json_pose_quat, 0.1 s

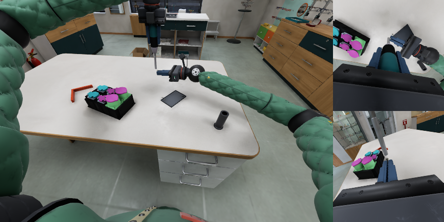R 778 126 175, 17 98 -13, 98 -18 -5, 2. L 782 144 337, 0 0 -100, -1 -100 0, 36. Base. Camera 145 10 524, 69 8 -72, 12 -99 0
{"right": {"position": [0.778, 0.126, 0.175], "rotation": [0.435, -0.587, -0.469, -0.496], "gripper": 0.002}, "left": {"position": [0.782, 0.144, 0.337], "rotation": [0.002, -1.000, 0.003, -0.001], "gripper": 0.036}, "base": [0.000, 0.000, 0.000]}

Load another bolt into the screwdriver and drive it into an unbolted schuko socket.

{"right": {"position": [0.779, 0.136, 0.173], "rotation": [0.430, -0.574, -0.474, -0.511], "gripper": 0.003}, "left": {"position": [0.781, 0.145, 0.338], "gripper": 0.029}}
